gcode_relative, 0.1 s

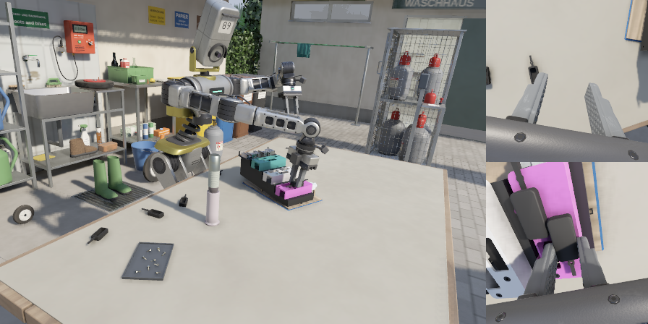R 592 -179 83, -14 -2 -99, 90 -41 -12, 25. L 386 238 259, 29 -17 -94, -50 -87 0, 45. Base. Camera 960 -1260 526, -46 83 -32, 86 50 7

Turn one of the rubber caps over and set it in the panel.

T1 G91 G1 X0.7 Y2.7 Z0.3 A0.0 B0.0 C0.0 S15.1
